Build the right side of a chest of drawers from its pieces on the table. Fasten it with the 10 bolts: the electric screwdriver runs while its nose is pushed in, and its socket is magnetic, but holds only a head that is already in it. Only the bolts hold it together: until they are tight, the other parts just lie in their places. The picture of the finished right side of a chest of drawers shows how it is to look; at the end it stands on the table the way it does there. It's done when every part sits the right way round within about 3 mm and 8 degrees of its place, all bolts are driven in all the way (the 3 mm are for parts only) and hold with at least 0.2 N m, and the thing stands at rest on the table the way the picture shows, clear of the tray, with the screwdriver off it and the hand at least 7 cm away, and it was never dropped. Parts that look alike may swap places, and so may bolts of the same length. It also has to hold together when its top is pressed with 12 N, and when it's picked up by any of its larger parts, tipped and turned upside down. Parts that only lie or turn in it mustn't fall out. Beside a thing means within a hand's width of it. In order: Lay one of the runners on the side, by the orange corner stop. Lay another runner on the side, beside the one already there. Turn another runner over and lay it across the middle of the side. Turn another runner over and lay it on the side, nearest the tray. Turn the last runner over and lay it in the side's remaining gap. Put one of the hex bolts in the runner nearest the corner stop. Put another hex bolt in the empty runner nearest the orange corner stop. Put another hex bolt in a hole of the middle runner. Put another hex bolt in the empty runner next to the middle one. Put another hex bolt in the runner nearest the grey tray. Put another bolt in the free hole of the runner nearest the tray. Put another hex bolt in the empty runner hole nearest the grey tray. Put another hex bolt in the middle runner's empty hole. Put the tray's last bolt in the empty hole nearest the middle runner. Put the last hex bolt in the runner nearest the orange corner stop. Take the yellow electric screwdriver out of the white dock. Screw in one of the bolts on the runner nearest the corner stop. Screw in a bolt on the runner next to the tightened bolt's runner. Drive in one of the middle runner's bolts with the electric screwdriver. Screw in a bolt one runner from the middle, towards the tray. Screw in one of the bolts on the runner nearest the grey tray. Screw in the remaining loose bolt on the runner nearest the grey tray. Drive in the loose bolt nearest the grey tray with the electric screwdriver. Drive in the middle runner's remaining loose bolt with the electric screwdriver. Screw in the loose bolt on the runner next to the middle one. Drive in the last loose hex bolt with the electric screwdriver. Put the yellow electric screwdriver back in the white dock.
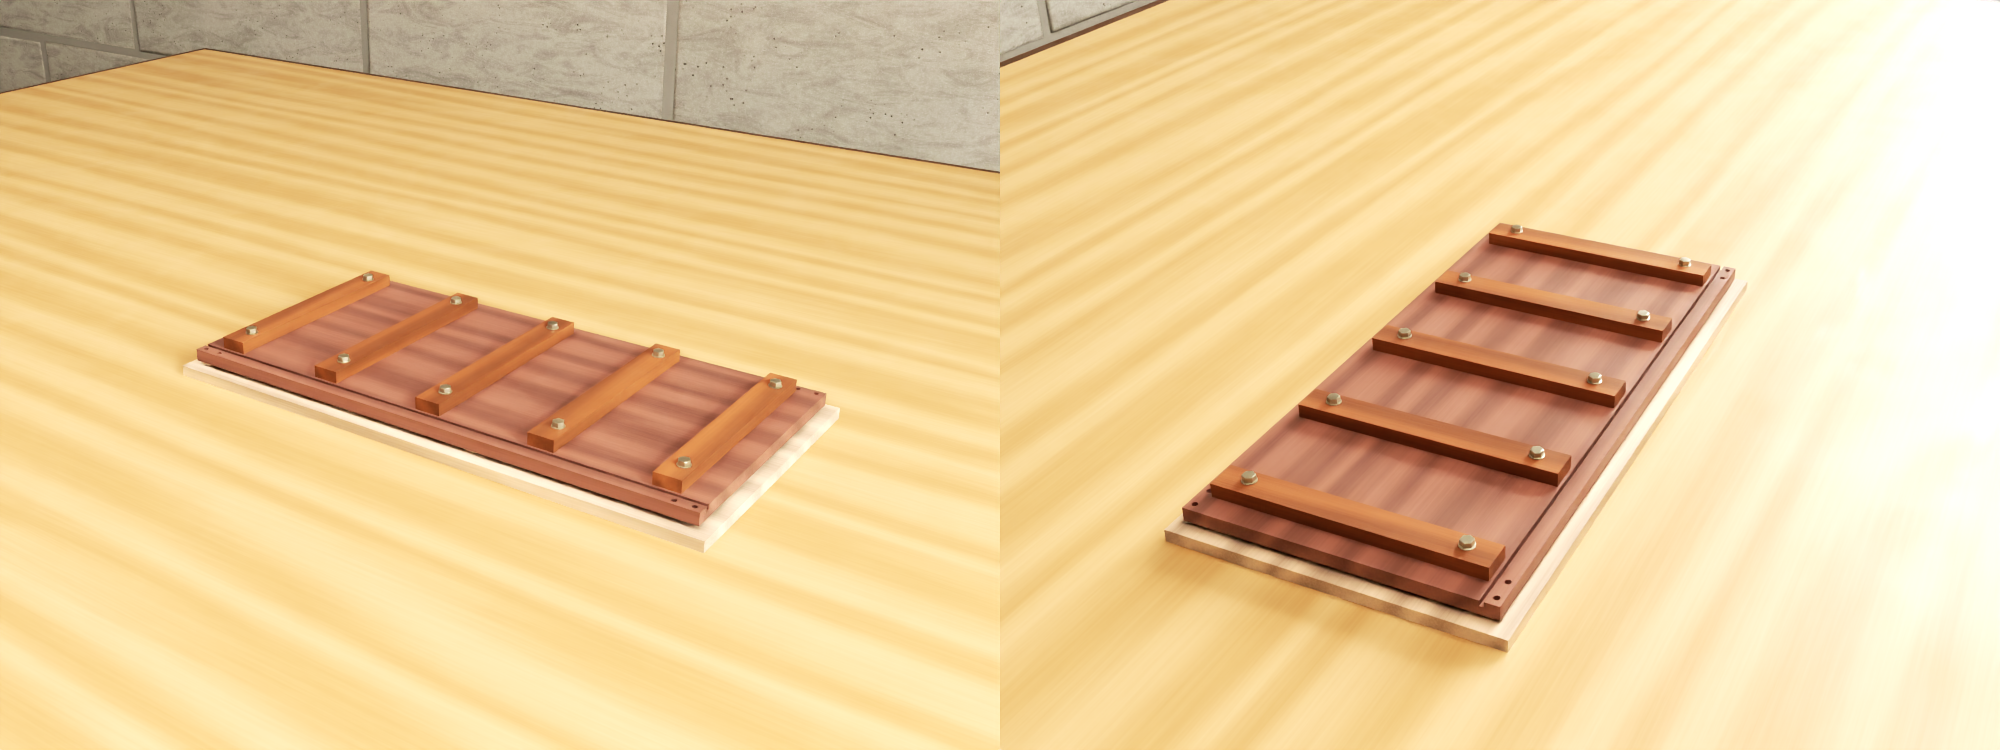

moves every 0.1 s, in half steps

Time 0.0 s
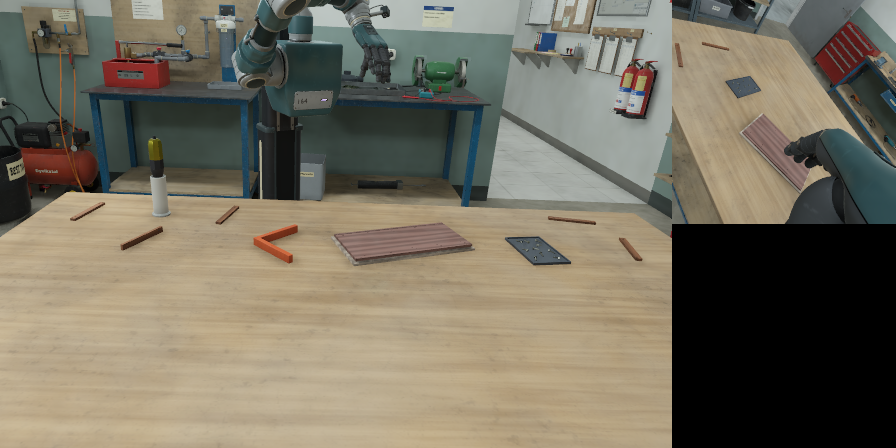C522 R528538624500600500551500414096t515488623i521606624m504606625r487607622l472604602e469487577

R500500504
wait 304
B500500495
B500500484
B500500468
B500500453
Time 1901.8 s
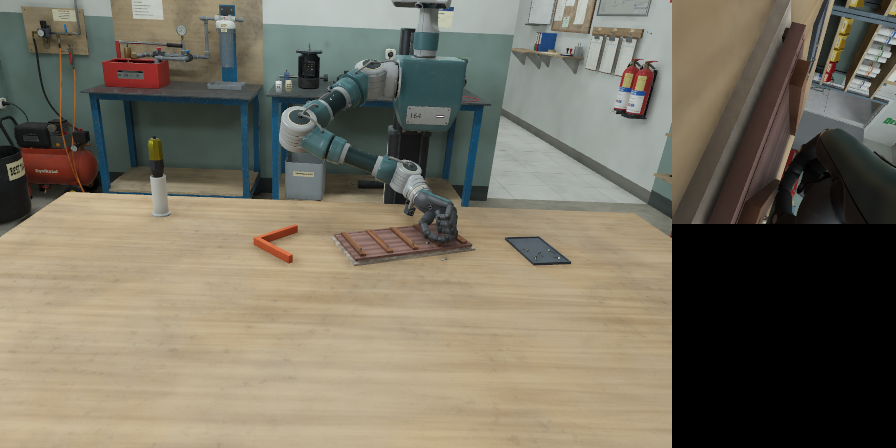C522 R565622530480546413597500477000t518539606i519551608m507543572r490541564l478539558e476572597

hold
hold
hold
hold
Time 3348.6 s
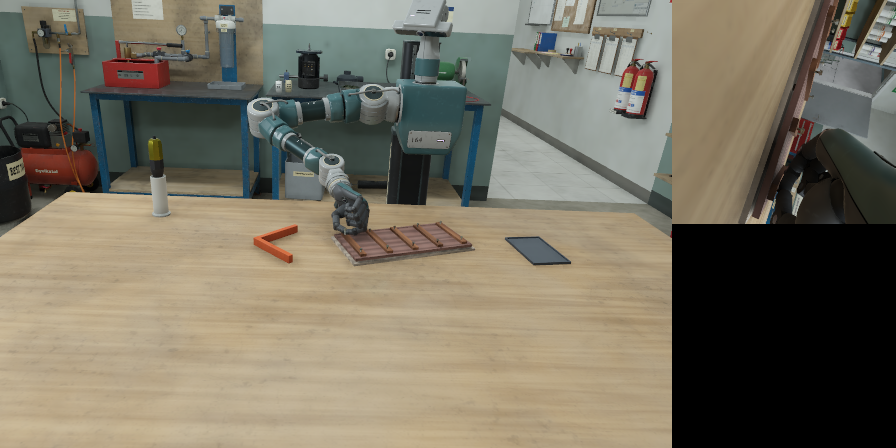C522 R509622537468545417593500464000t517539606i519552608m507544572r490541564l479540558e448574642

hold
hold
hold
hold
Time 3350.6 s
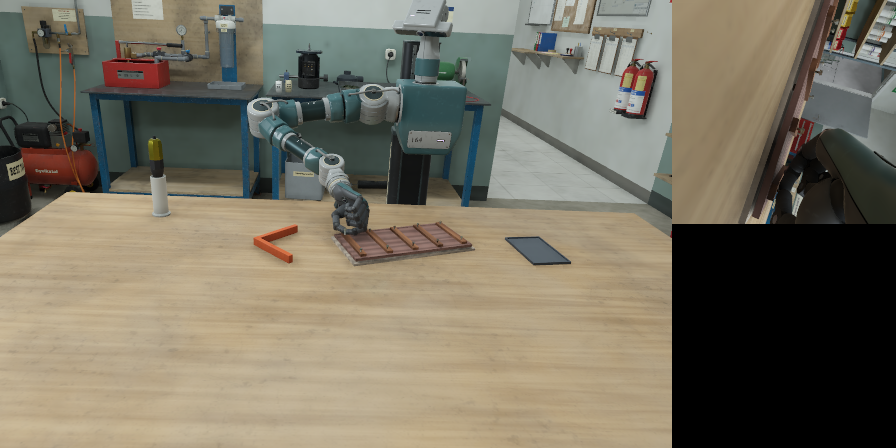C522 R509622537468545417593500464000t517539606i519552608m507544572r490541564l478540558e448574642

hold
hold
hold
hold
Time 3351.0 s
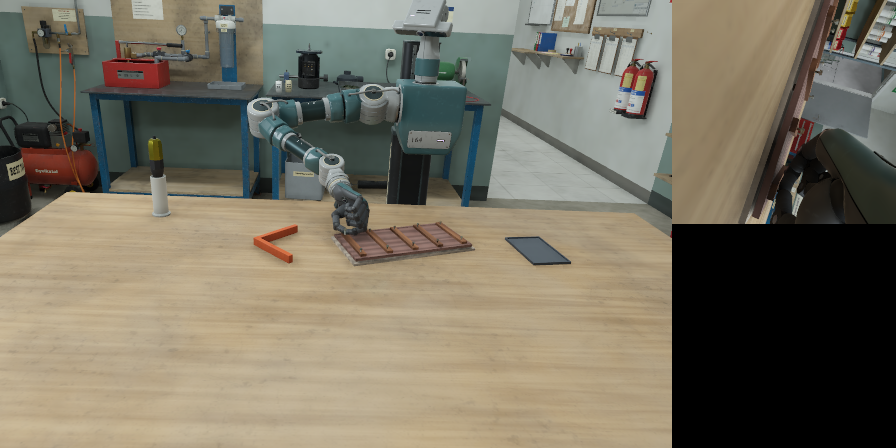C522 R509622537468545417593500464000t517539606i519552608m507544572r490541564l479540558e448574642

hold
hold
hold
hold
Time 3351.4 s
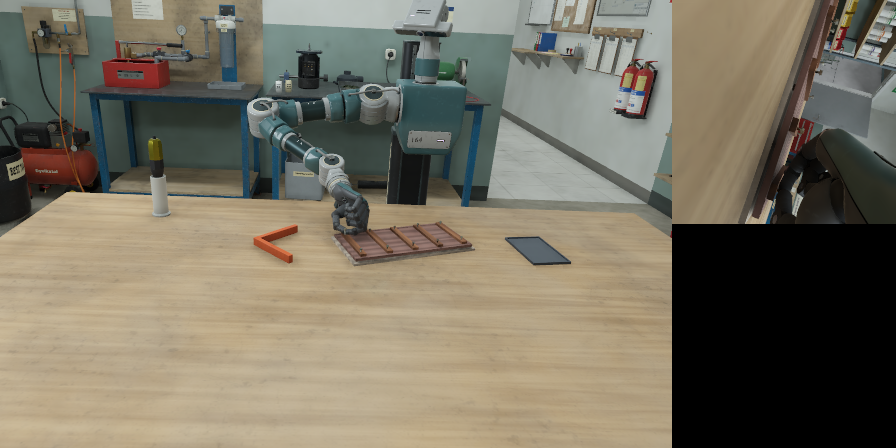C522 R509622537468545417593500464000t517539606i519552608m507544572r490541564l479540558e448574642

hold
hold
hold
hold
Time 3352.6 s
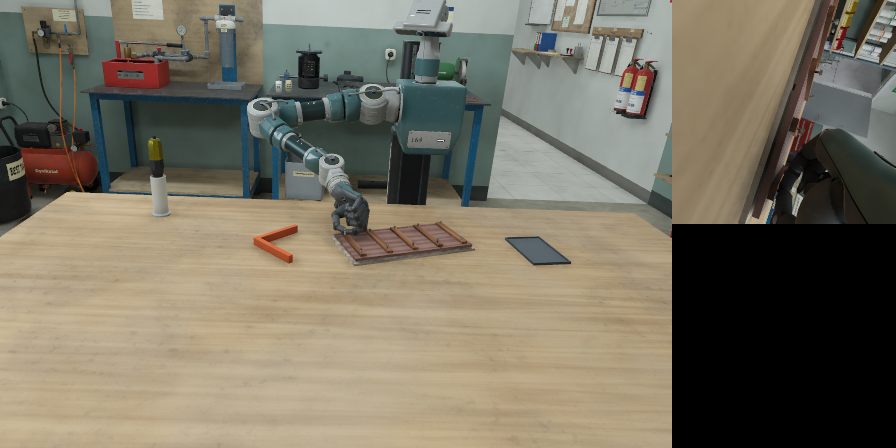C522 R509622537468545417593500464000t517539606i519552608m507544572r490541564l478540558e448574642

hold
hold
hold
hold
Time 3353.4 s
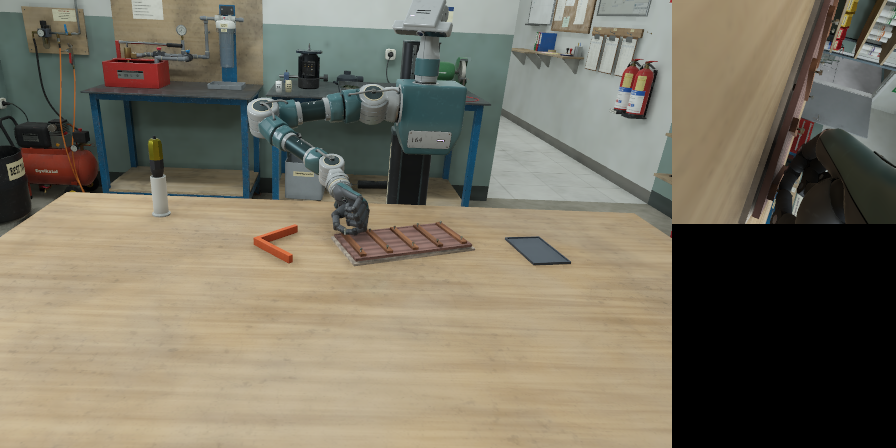C522 R509622537468545417593500464000t517539606i519552608m507544572r490541564l479540558e448574642

hold
hold
hold
hold
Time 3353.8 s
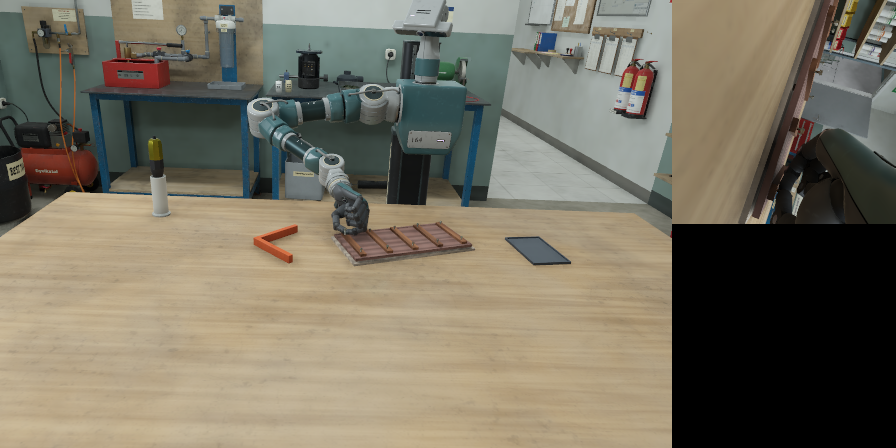C522 R509622537468545417593500464000t517539606i519552608m507544572r490541564l479540558e448574642

Rt500499500i500501500
Rt500498500i500503500
Rt500497500i499504500
Rt500496500i499506500m500500501r500500501l500500501
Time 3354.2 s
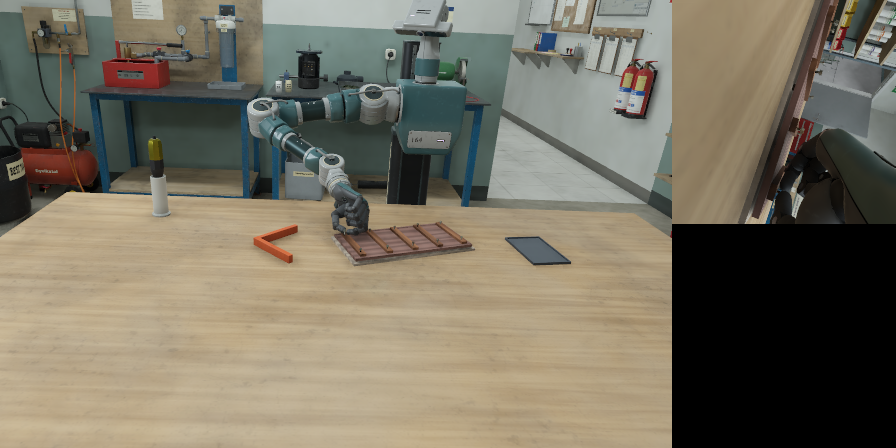C522 R509622537468545417593500464000t517537606i519555608m507544572r490541564l479540558e448574642

Rt500498500m500500502r500500502
Rl500500502
hold
hold
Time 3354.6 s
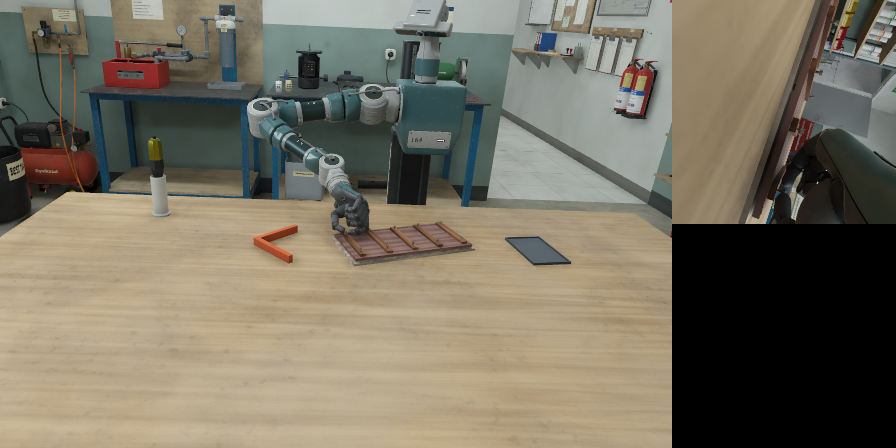C522 R509622537468545417593500464001t517536606i518559608m507544574r490541566l479539560e448574642

R500494502
R500492502
R502488502
R502486502
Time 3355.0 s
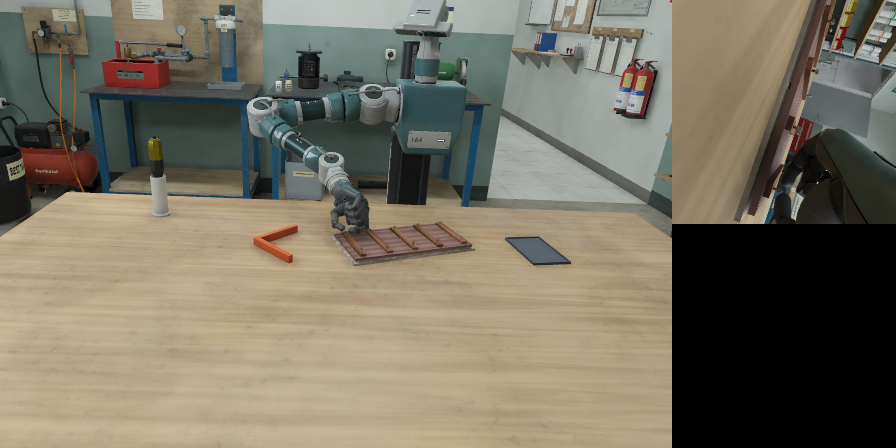C522 R509621537468545417593500464001t517536606i518559608m507544574r490541566l479540560e448573642

R502484502
R502484502
hold
hold
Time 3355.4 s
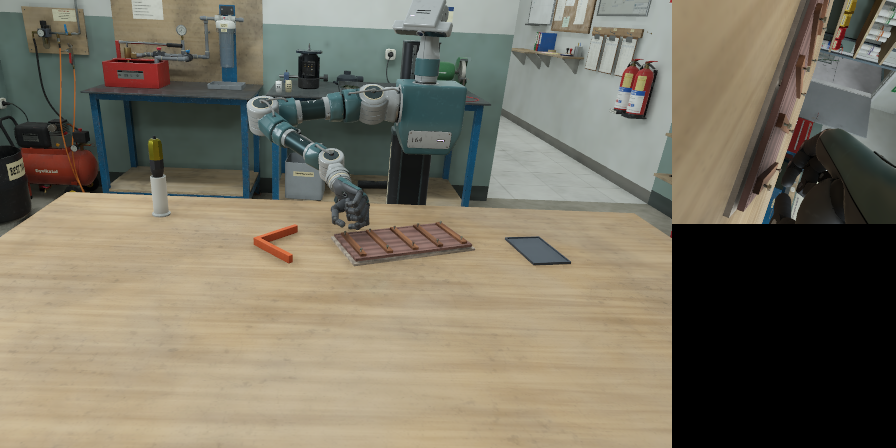C522 R509619537468545417593500464001t517536606i518559608m507544574r490541566l479540560e448572642

hold
hold
hold
hold
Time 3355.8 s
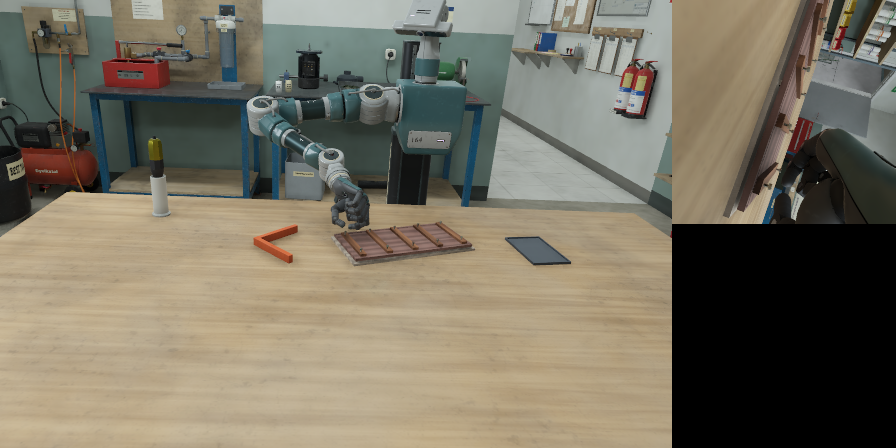C522 R509619537468545417593500464001t517536606i518559608m507544574r490541566l479540560e448572642

hold
hold
hold
hold
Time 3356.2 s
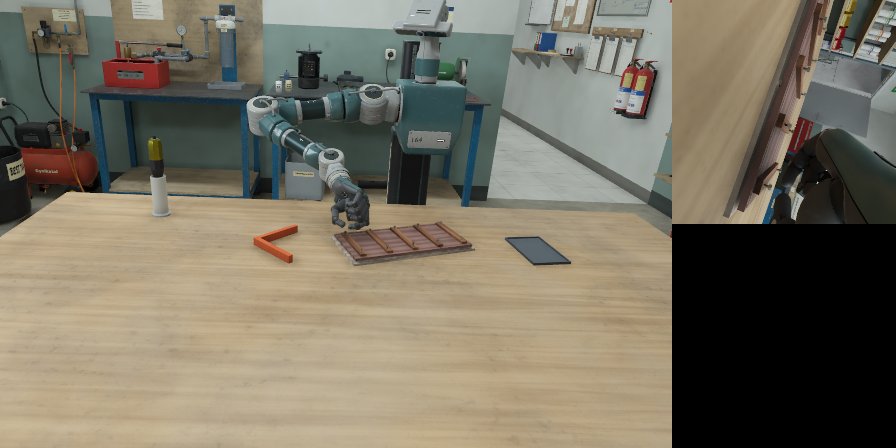C522 R509619537468545417593500464001t517536606i518559608m507544574r490541566l479540560e448572642

hold
hold
hold
hold
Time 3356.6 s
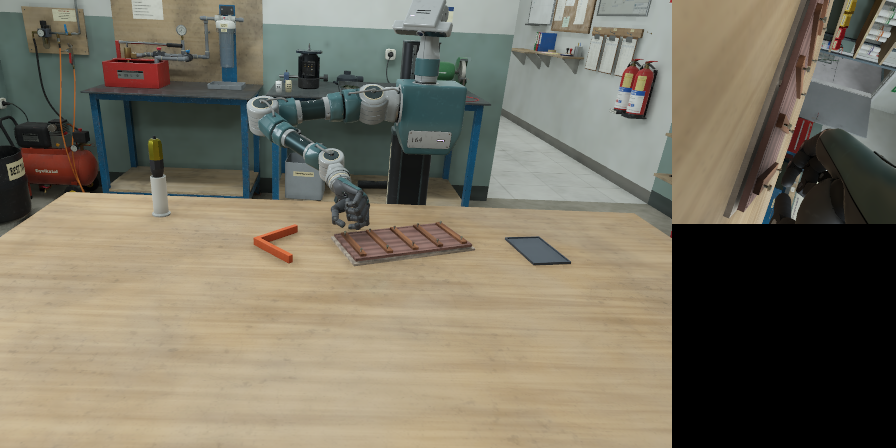C522 R509619537468545417593500464001t517536606i518559608m507544574r490541566l479540560e448572642

hold
hold
hold
hold
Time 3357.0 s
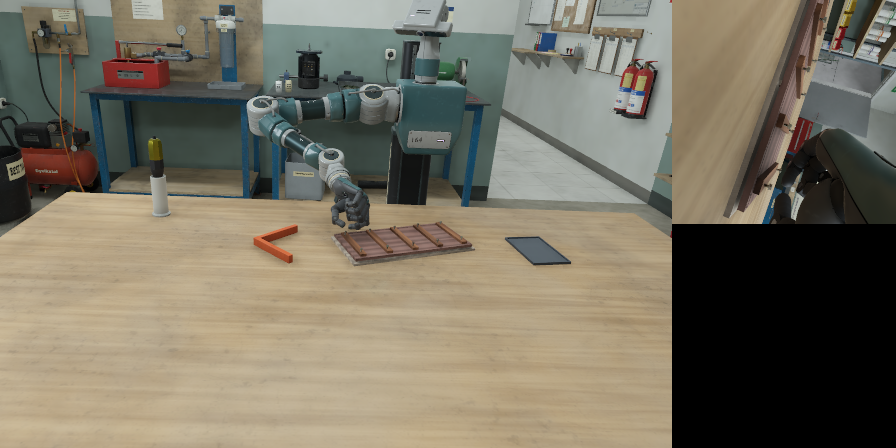C522 R509619537468545417593500464001t517536606i518559608m507544574r490541566l479540560e448572642

hold
hold
hold
hold
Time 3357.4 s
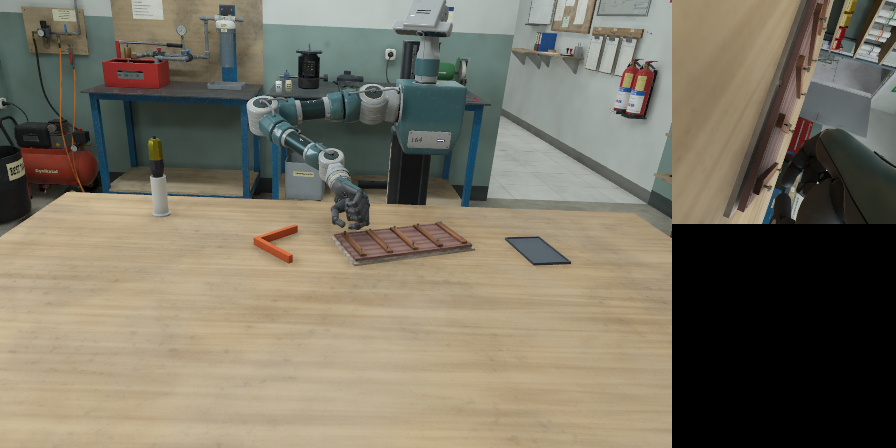C522 R509619537468545417593500464001t517536606i518559608m507544574r490541566l479540560e448572642

hold
hold
hold
hold
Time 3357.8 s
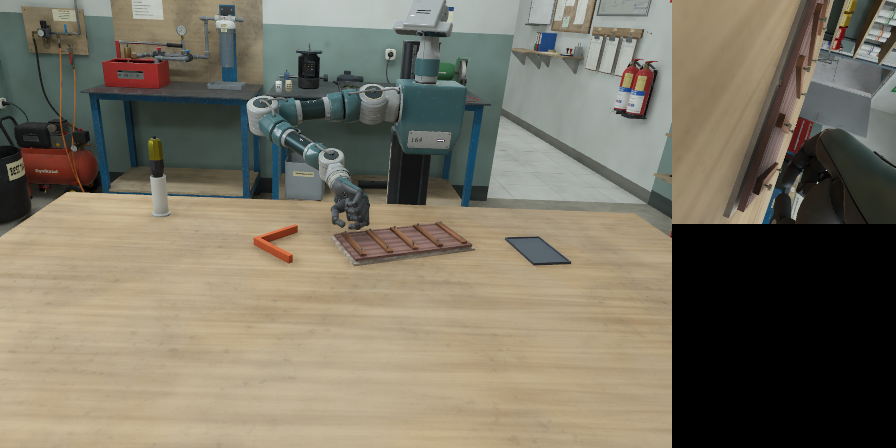C522 R509619537468545417593500464001t517536606i518559608m507544574r490541566l479540560e448572642

hold
hold
hold
hold
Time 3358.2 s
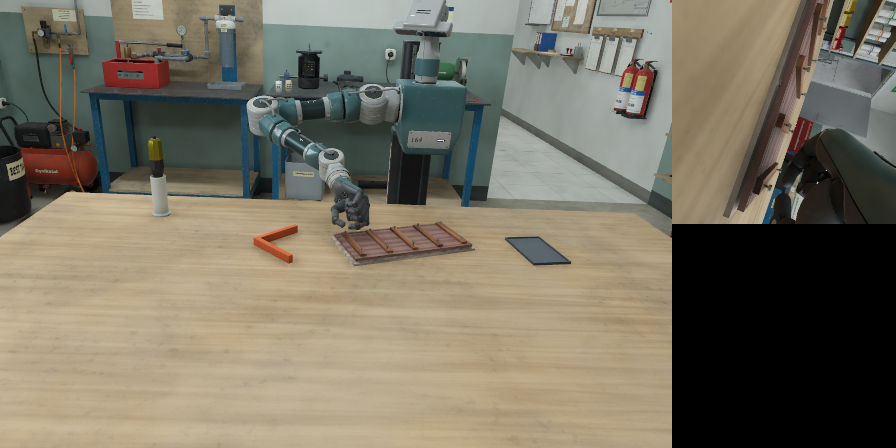C522 R509619537468545417593500464001t517536606i518559608m507544574r490541566l479540560e448572642

hold
hold
hold
hold
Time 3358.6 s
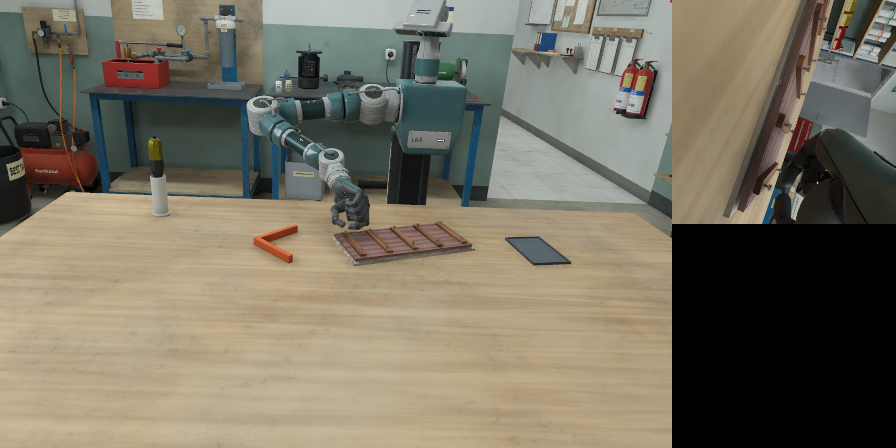C522 R509619537468545417593500464001t517536606i518559608m507544574r490541566l479540560e448572642

hold
hold
hold
hold
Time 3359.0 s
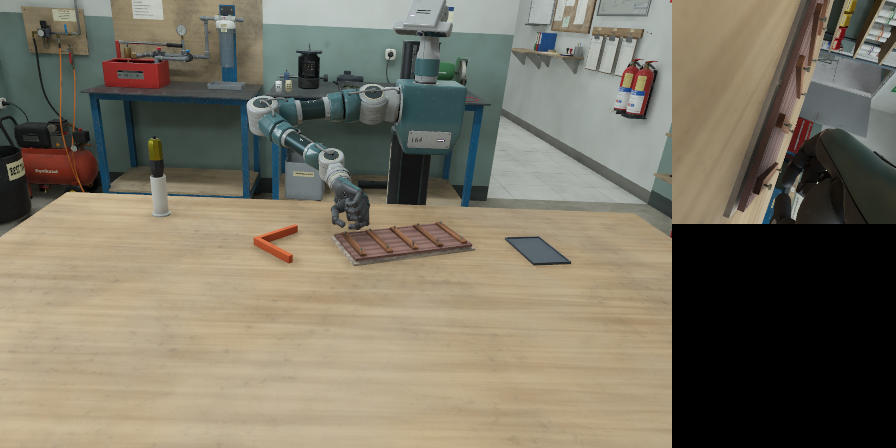C522 R509619537468545417593500464001t517536606i518559608m507544574r490541566l479540560e448572642

hold
hold
hold
hold
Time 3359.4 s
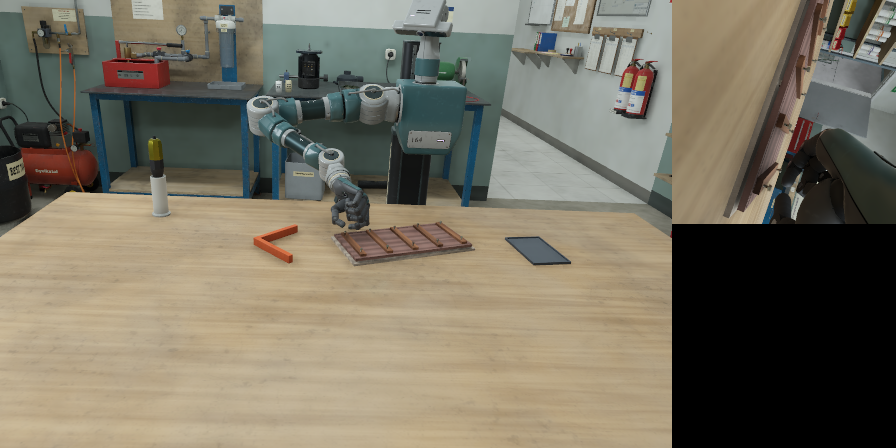C522 R509619537468545417593500464001t517536606i518559608m507544574r490541566l479540560e448572642

hold
hold
hold
hold
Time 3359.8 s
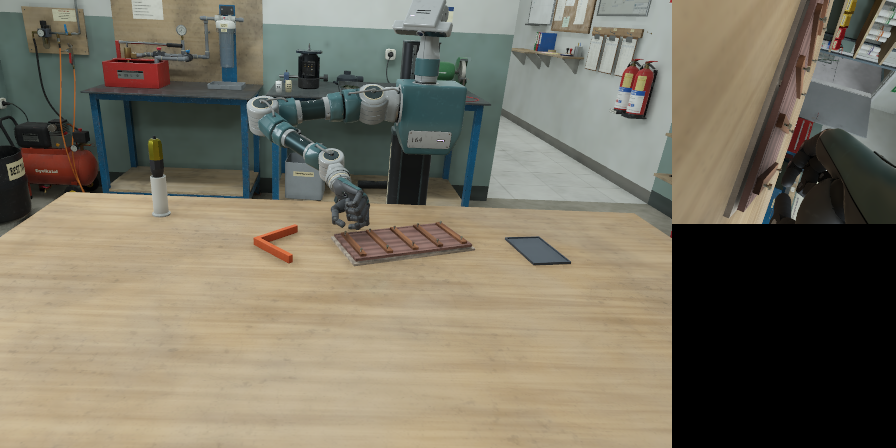C522 R509619537468545417593500464001t517536606i518559608m507544574r490541566l479540560e448572642

hold
hold
hold
hold
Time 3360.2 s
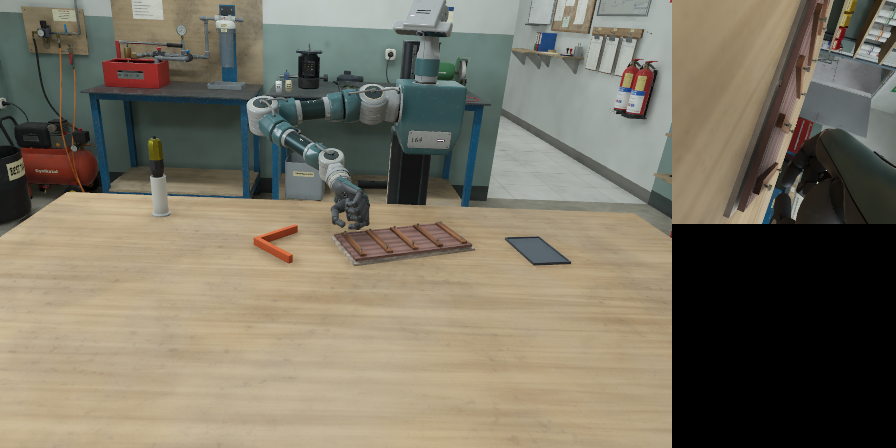C522 R509619537468545417593500464001t517536606i518559608m507544574r490541566l479540560e448572642

hold
hold
hold
hold
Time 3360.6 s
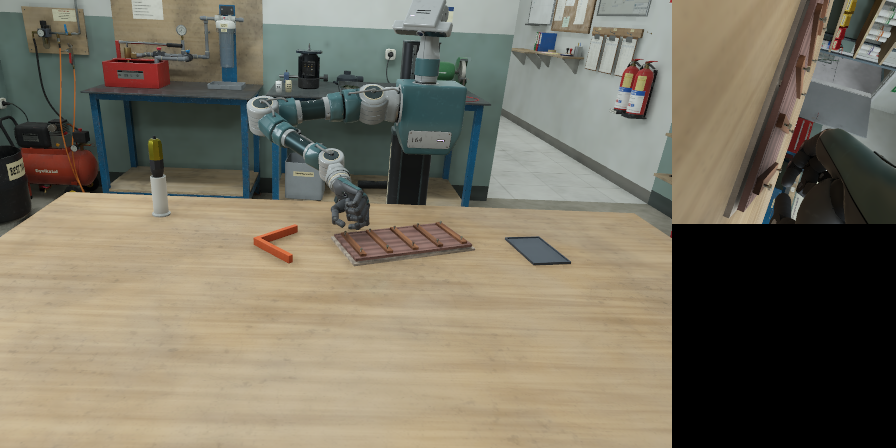C522 R509619537468545417593500464001t517536606i518559608m507544574r490541566l479540560e448572642

hold
hold
hold
hold
